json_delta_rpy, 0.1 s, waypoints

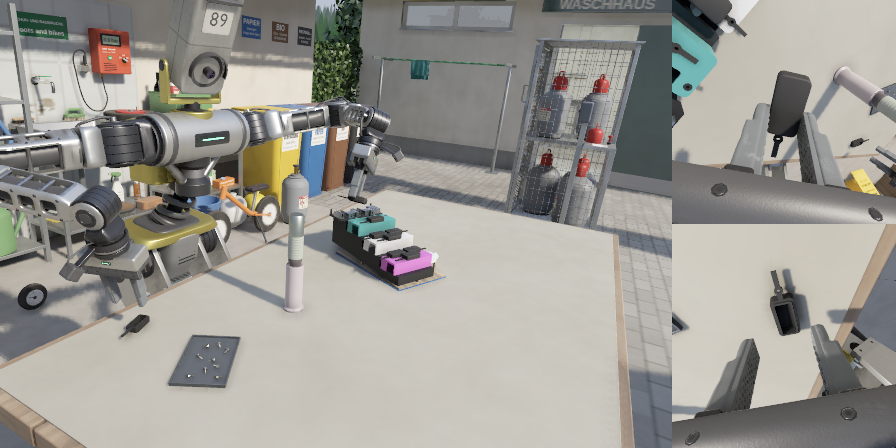R 234 -354 78, -9 27 -96, -93 -37 -2, 45. L 423 198 214, 1 -46 -89, 18 -87 45, 25. Base. Camera 963 -850 526, -46 83 -32, 86 51 7

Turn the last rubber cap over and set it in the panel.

{"right": {"position": {"x": -2.4, "y": -7.9, "z": -19.9}, "rotation": {"roll": -1.7, "pitch": 0.4, "yaw": -0.1}}, "left": {"position": {"x": -3.9, "y": 26.2, "z": -12.4}, "rotation": {"roll": 10.4, "pitch": 6.3, "yaw": 18.0}, "grip": 0.00}, "base": {"forward": -0.2, "left": 0.0, "turn_left": 0.0}}
